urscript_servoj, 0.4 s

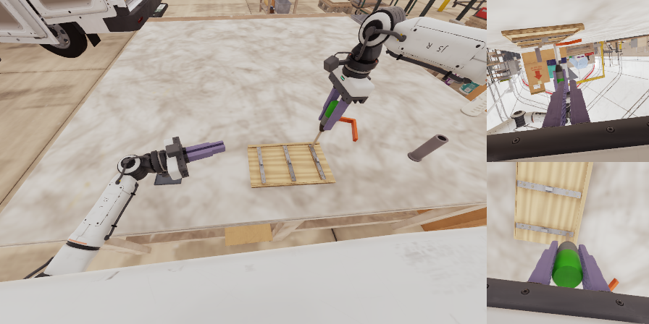R joints 95 51 -95 80 -86 88 -60, 536 -332 157, 1 3 -100, 100 -2 1, 37. L joints 14 26 -21 91 -69 56 -82, 491 30 125, 26 -96 -6, 96 26 1, 8. Torso joints 338. Base. Camera 141 -7 535, 56 -6 -82, -11 -99 0
servoj([1.6558, 0.8835, -1.6604, 1.3973, -1.4983, 1.5342, -1.0437]) # right
rq_move(181) # right
servoj([0.2451, 0.4550, -0.3737, 1.5908, -1.2034, 0.9698, -1.4247]) # left
rq_move(239) # left
set_torso([0.338])
set_base([0.000, 0.000, 0.0000])

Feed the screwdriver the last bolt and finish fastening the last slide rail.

servoj([1.6249, 0.8815, -1.6219, 1.3863, -1.5131, 1.5533, -1.0501]) # right
rq_move(201) # right
servoj([0.2471, 0.4561, -0.3745, 1.5929, -1.2043, 0.9688, -1.4204]) # left
rq_move(237) # left
set_torso([0.337])
set_base([0.000, 0.000, 0.0001])
